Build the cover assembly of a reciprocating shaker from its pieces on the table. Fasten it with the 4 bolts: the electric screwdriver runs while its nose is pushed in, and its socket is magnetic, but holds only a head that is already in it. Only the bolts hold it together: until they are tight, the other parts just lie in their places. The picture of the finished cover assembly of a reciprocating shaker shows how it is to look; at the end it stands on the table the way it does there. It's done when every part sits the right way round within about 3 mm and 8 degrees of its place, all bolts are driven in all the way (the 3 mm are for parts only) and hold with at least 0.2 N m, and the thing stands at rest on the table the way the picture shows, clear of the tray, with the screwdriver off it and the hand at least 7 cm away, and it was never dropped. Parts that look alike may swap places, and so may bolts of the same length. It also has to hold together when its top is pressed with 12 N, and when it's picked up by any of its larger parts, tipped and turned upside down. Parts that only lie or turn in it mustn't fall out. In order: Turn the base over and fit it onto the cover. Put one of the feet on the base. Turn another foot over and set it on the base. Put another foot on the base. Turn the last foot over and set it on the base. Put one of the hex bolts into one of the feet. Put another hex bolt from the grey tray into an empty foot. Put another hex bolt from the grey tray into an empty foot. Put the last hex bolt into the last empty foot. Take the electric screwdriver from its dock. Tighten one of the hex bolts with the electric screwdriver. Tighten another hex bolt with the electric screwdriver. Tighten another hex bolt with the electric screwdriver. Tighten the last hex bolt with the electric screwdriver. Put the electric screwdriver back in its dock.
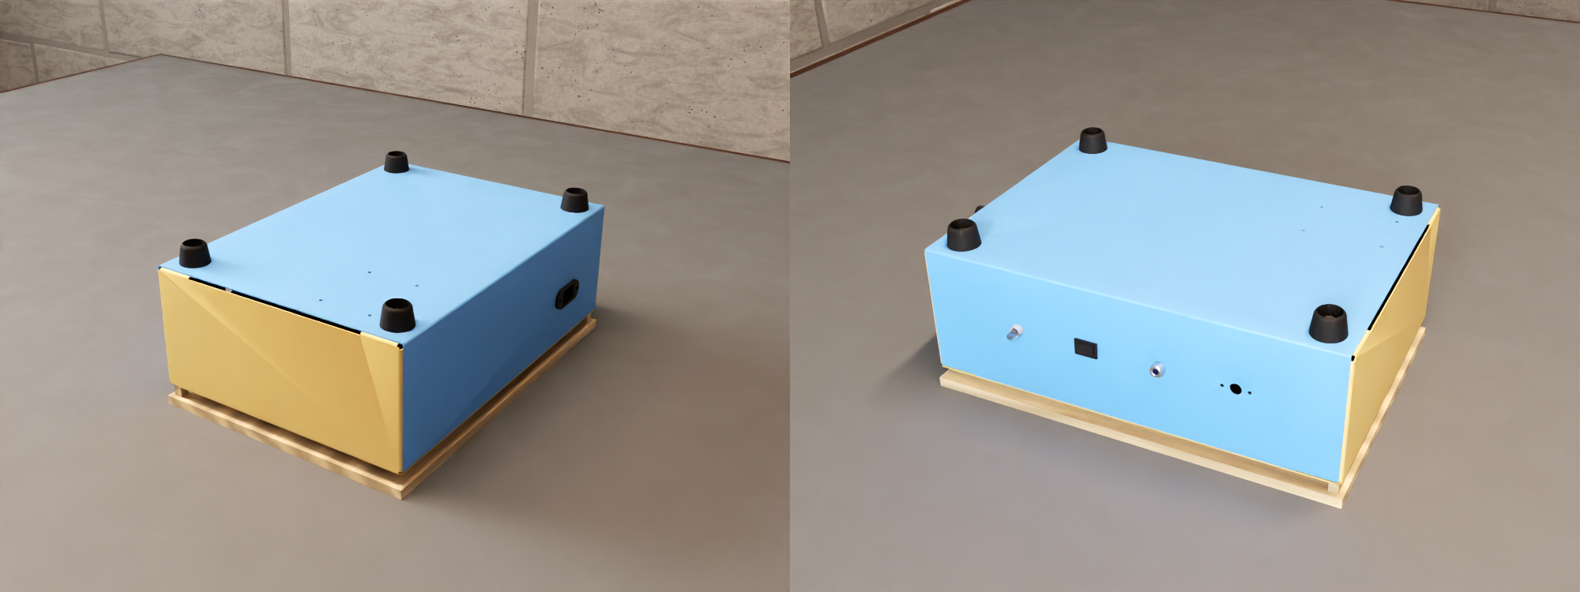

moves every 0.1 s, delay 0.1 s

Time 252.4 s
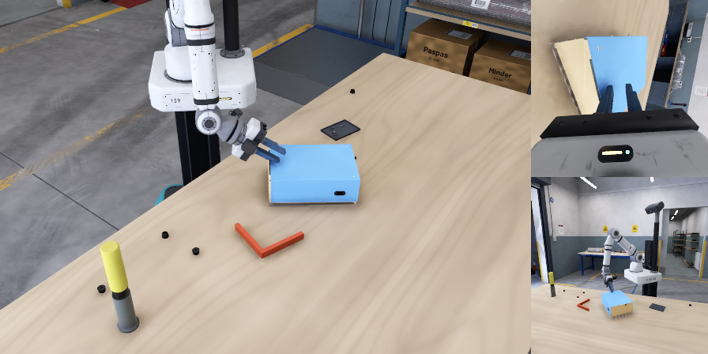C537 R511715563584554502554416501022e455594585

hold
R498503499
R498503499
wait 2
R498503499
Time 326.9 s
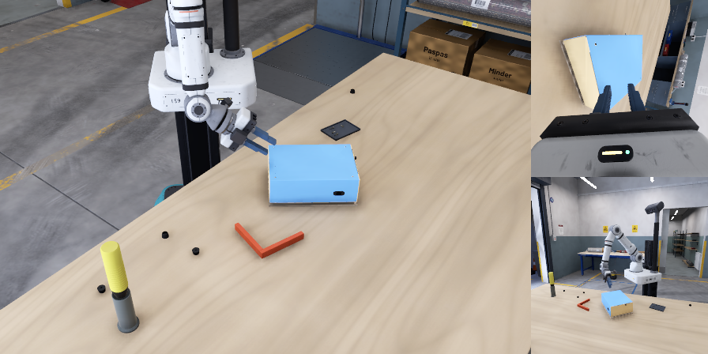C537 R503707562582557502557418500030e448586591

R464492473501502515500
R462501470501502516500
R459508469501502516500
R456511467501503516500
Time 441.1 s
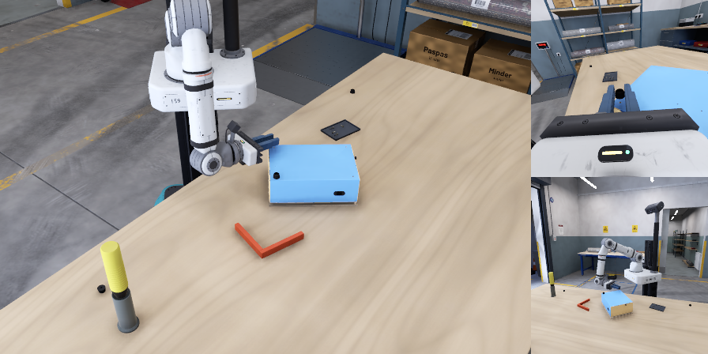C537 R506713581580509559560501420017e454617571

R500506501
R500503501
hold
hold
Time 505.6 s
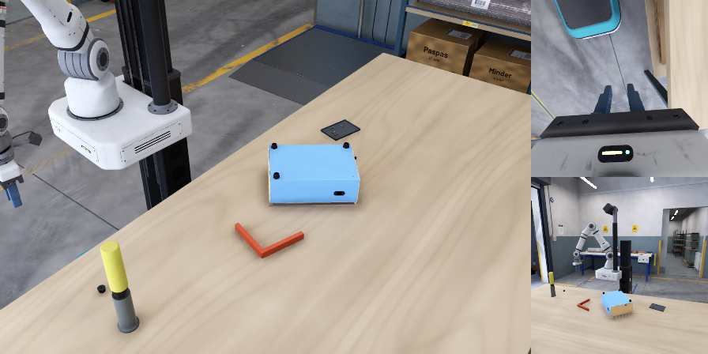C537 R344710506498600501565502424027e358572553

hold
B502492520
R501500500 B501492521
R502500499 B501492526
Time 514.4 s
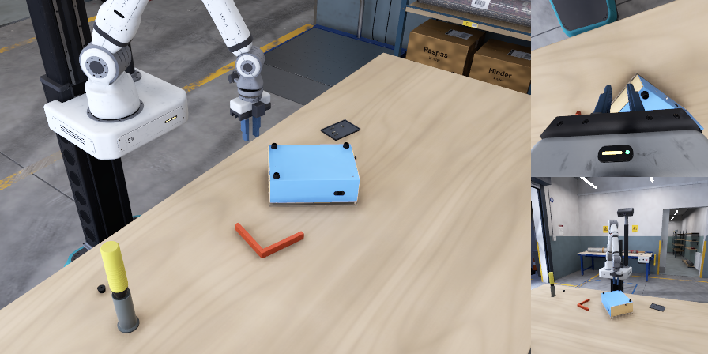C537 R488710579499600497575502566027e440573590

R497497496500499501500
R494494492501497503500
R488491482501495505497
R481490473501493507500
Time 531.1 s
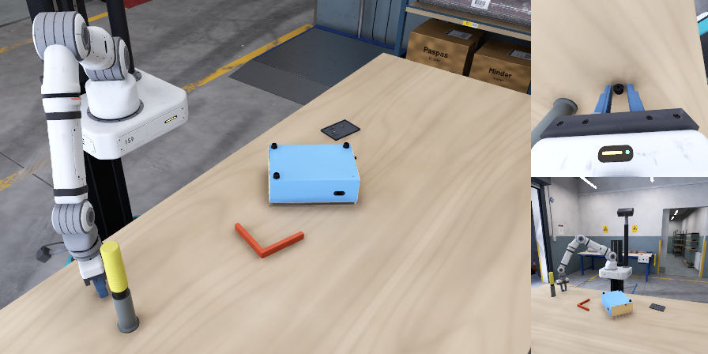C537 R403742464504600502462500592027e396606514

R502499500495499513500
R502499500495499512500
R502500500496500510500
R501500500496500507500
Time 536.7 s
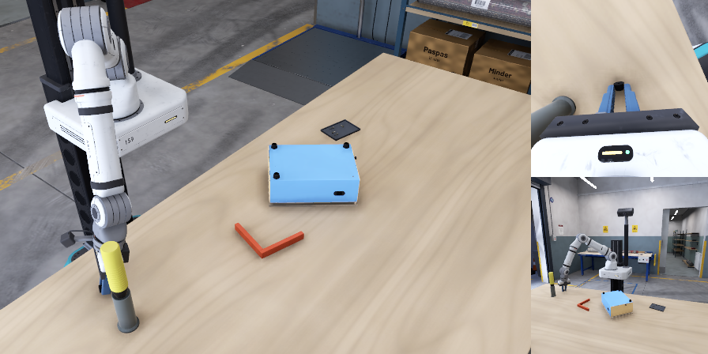C537 R405741464479597491460500592017e406605517

R517479508504499496500
R525475513506498493500
R531476518508498491500
R537479522509497490500
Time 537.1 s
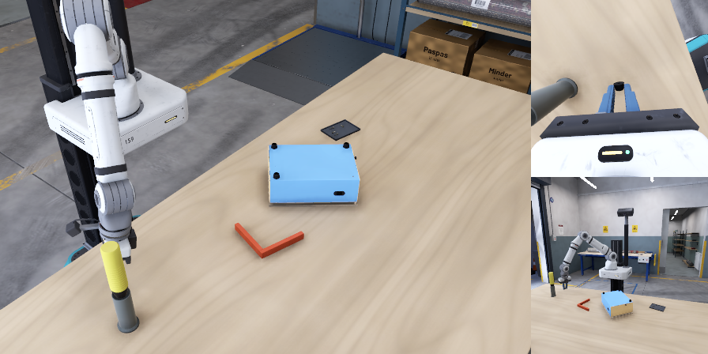C537 R411734467484599495459498591017e407599521

R543482524509497489500
R546484525509497488500
R546485526510498488500
R546486527510498488500
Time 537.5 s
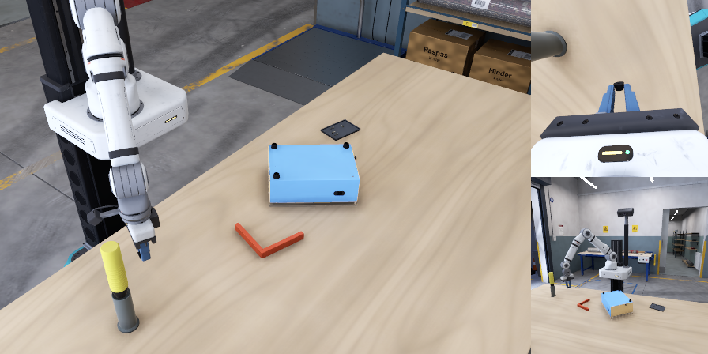C537 R430725478501600508454493589017e411594527

R546487527509497488500
R546487525509497488500
R546487523510497488500
R546488524510497488500
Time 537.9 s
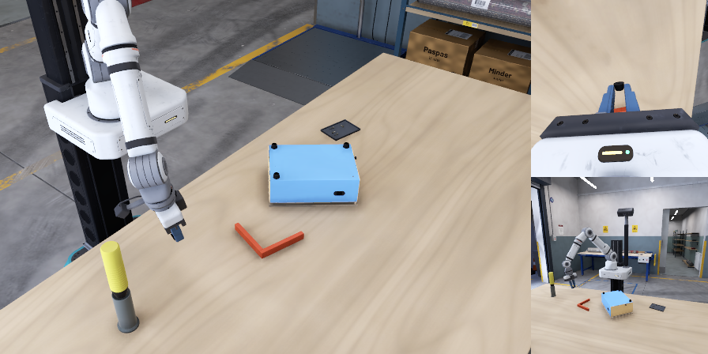C537 R446720487514597520450490586017e416591530

R546489525510498488500
R546489525509498488500
R546489524509497488500
R546489525509497488500
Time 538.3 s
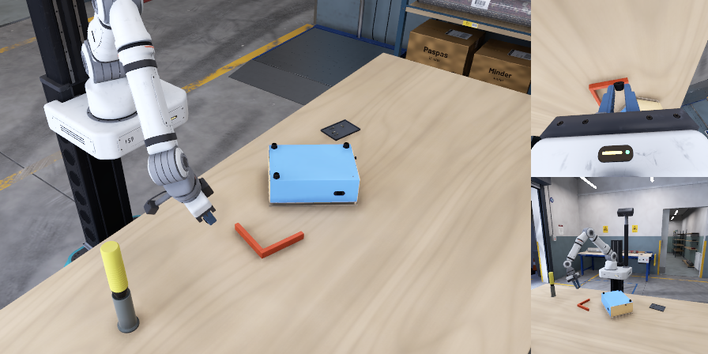C537 R468715498530589534444487582017e421592532

R547490525510497488500
R548491525510498488500
R548494525510498488500
R547495525509498488500
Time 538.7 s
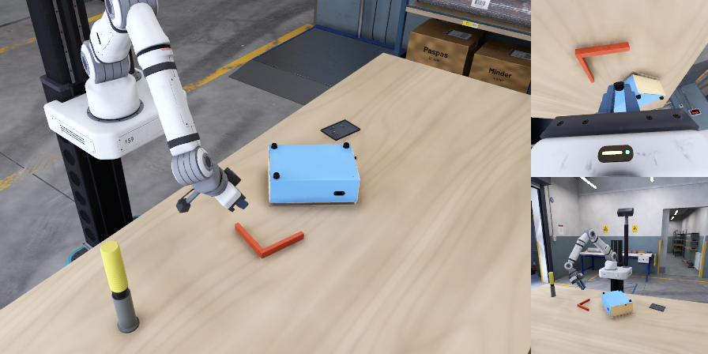C537 R484711507541579545440486578017e428595533

R547495525509497488500
R547495524509497488500
R547495523510497488500
R546496522510498488500
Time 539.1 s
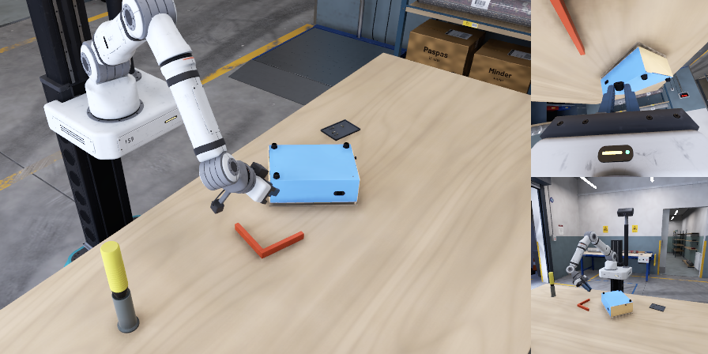C537 R506709519551563558433487573017e437601534

R545496522510498488500
R545495523509498489500
R546495523509498489500
R547496523509498488500
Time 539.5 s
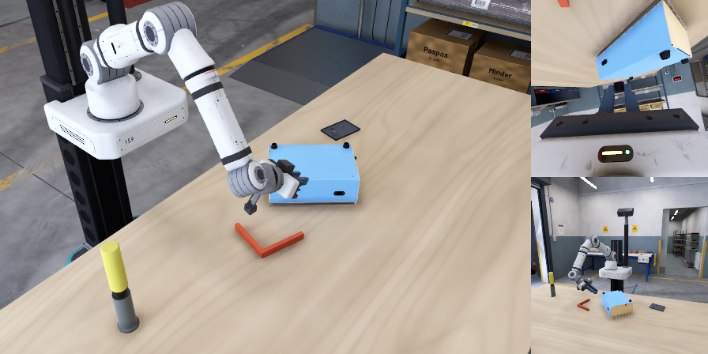C537 R525707528558546567429488569017e447610535

R548498523510497488500
R547499524510497488500
R546503524509498489500
R542508522509498489500
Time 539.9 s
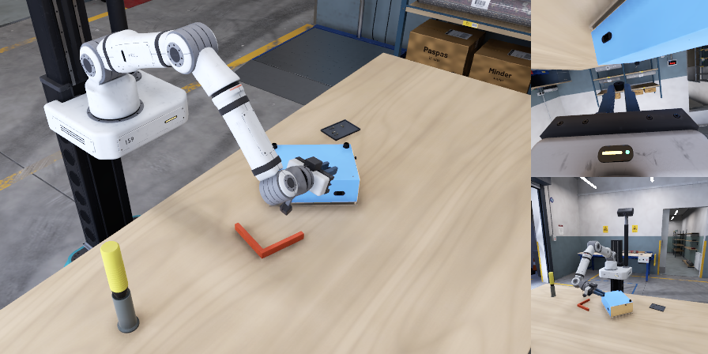C537 R542706536560529574425491565017e457623537

R536513519508498491500
R528516516506499492500
R518516511504500494500
R509515507
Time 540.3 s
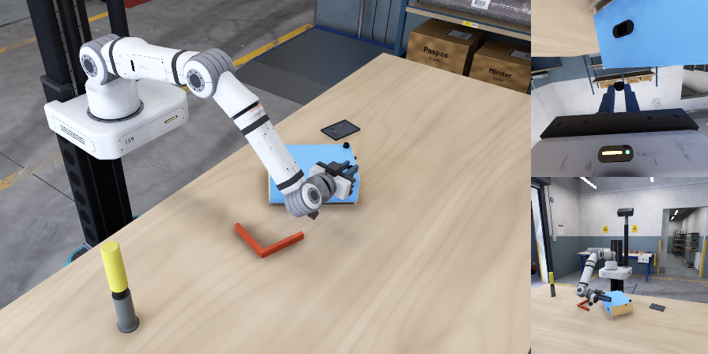C537 R557710544561513578422495562017e466640540

R503512502501500499500
R500508501
hold
hold
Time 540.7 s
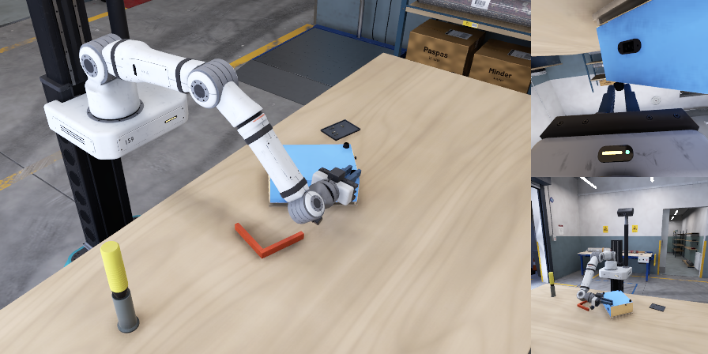C537 R560715546561510578422496562017e468647541

hold
hold
hold
hold
hold
hold
hold
hold
hold
hold
hold
hold
R500500500
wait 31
R500501501
hold
R500502501
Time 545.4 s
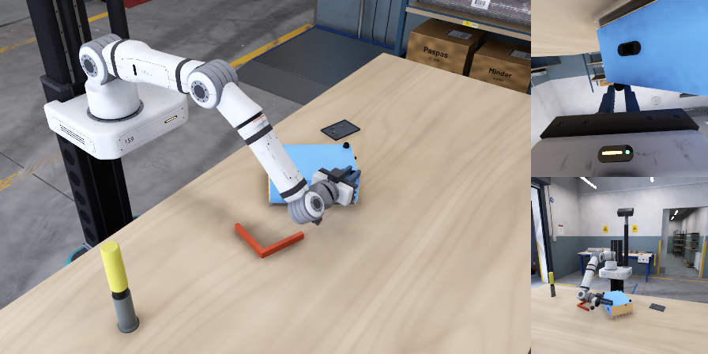C537 R560716546561510578422496562017e468647541

R500503501
R500503501
hold
R500500500
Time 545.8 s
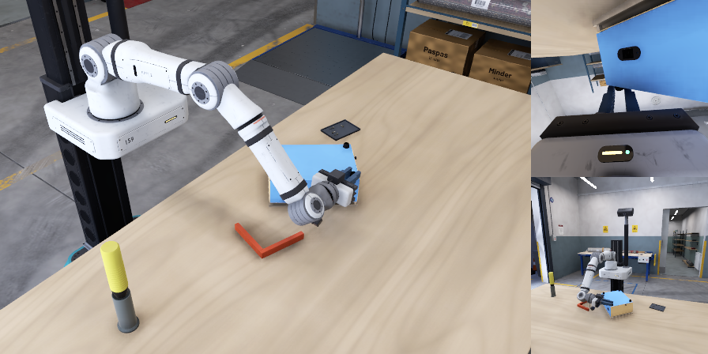C537 R560717546561510578422495562017e468648541

hold
hold
hold
hold
hold
hold
hold
hold
hold
hold
hold
hold
hold
hold
hold
hold
hold
hold
hold
hold
hold
hold
hold
R499500500
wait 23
R500500500500500500515
R500500500500500500510
hold
hold
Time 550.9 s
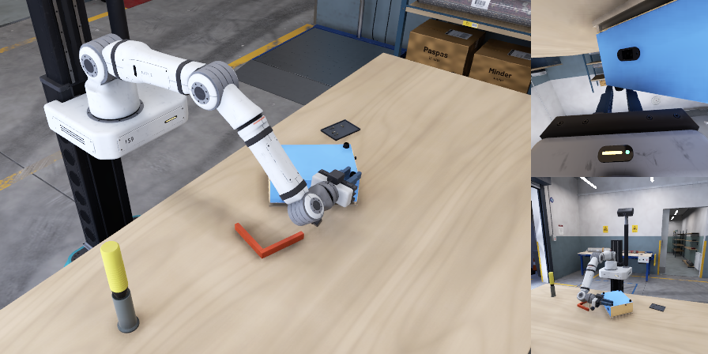C537 R560717546561510578422495562028e468648541

hold
hold
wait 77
R499497501
R499494501
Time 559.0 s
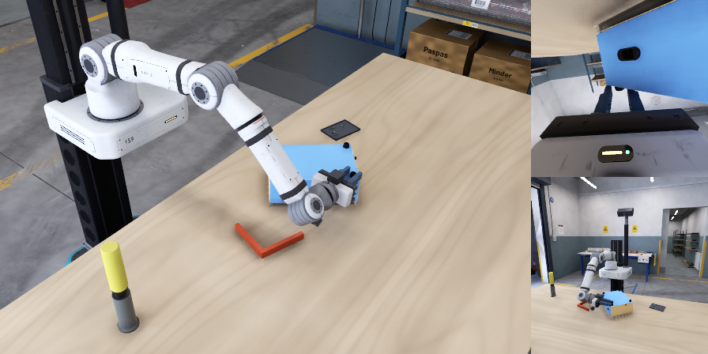C537 R560717546561510578422495562027e468648541

R500489503498499500500
R500484506496497501500
R501480514493495501484
R501479523490494501500
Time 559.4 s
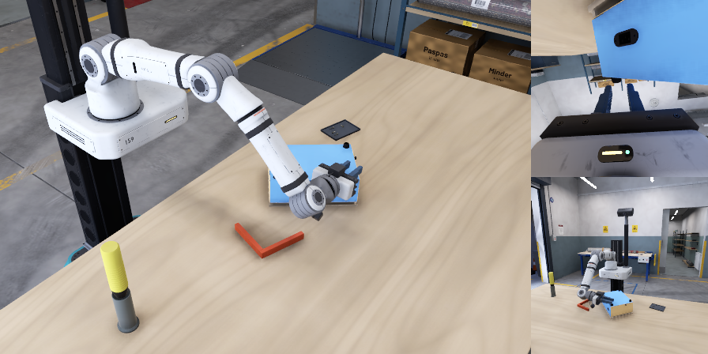C537 R559712548559513579420497560027e468644542

R501484532487492501500
R502489536485491501500
R503494538484490501500
R502497540484490502500
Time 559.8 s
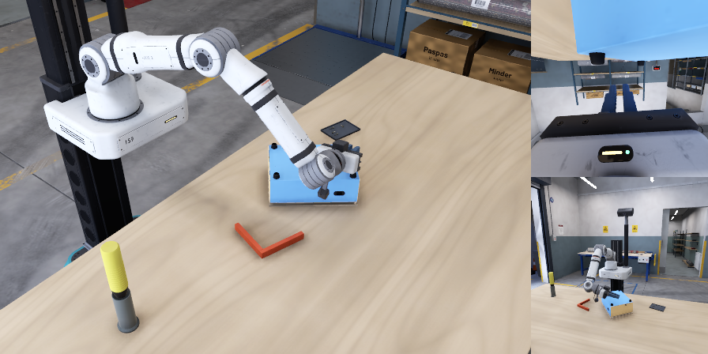C537 R560706561550529582414507550011e469631549

R501499541484490502500
R501500541483490501500
R502501541483489501500
R502502540484490502500
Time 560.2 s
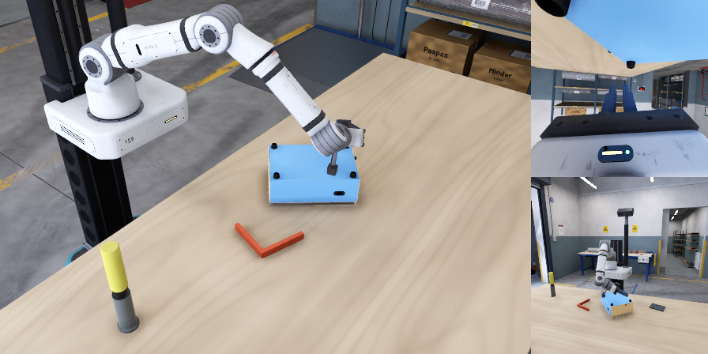C537 R561706578538549579408515535011e472621560

R502504540484490502500
R501507540484490501500
R501508541484490501500
R501507541484490501500
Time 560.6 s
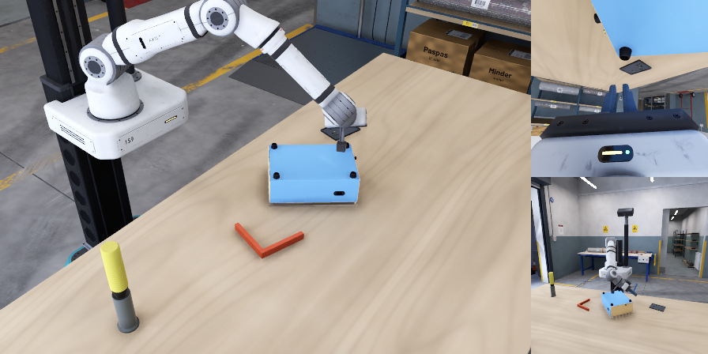C537 R562708594526566570403519517011e474615573

R501506540484490501500
R501507538484490501500
R502509537484490502500
R503511538484490502500
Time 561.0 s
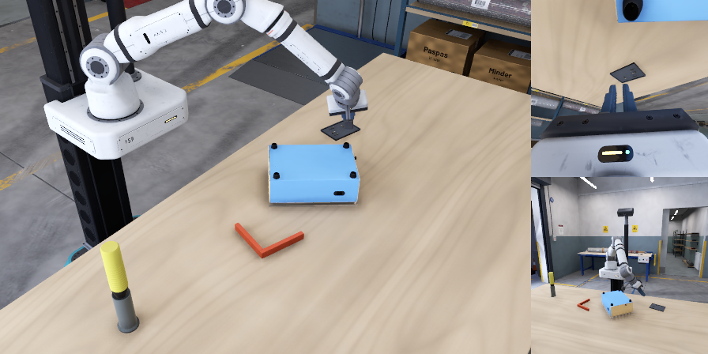C537 R562711610516581556402520499011e476612586

R504513539484490501500
R504515538484490501500
R503516536484490501500
R503519535484490501500
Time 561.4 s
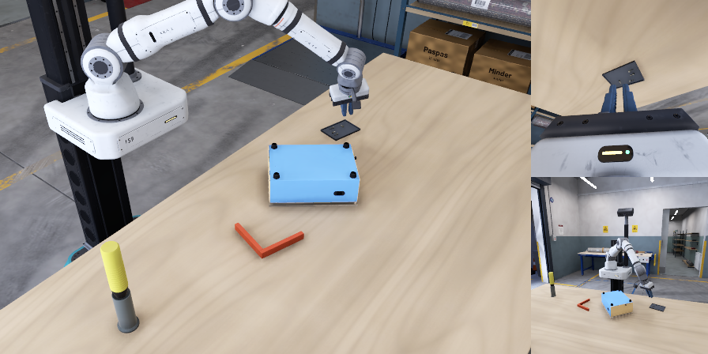C537 R564717626507592538403515481011e479616600

R503522533484490501500
R505526530484490501500
R505528526485491501500
R502530520486492501500
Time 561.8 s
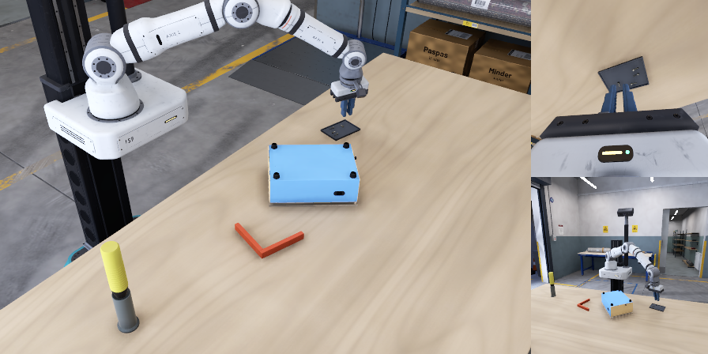C537 R566726639501599516407507464011e482626614

R500528514488493500500
R500525510491495500500
R500518506495497500500
R500512503
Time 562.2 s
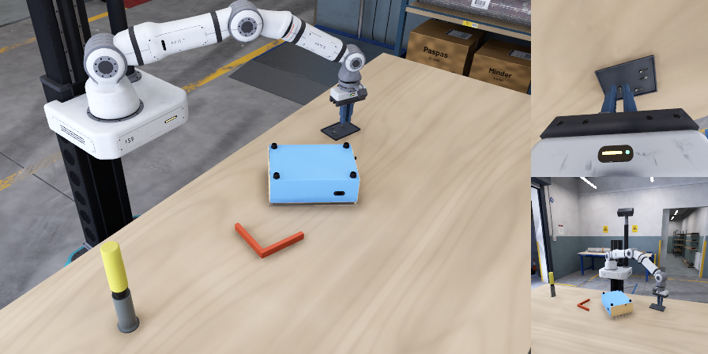C537 R566737644500600501410500456011e483640623

R500505500
hold
hold
hold
hold
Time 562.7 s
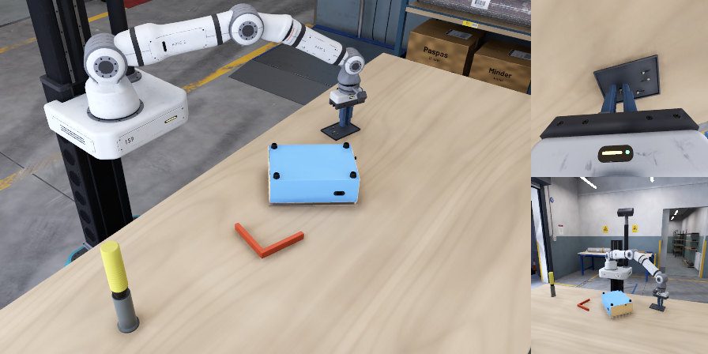C537 R566739645500600500411500455011e484643624

hold
hold
hold
hold
hold
R500500500
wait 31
R500501500
R499504499
R499506499
R499508499
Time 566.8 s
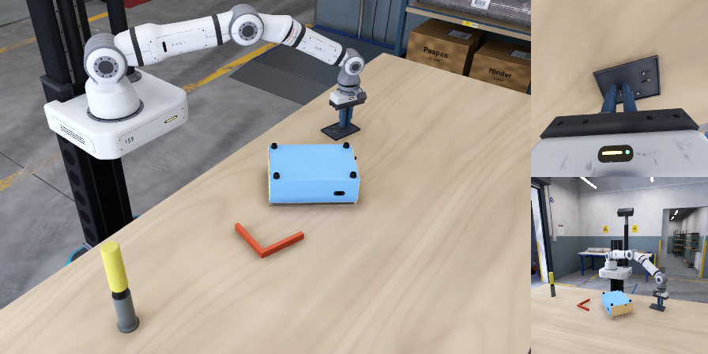C537 R566741644500600500411500455011e484643624

R499506499
hold
hold
R500501500
